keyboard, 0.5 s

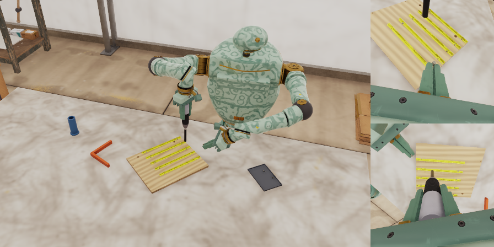R 2 948 1281, 0 100 0, -64 0 -77, 31. L 98 1132 1281, -73 64 26, 34 0 94, 2. Base. Camera 1240, 0 61 79, 100 0 0

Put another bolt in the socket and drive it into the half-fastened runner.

R> d75 r38 w24 x10 L> d6 r17 w12 e3 j2 x2
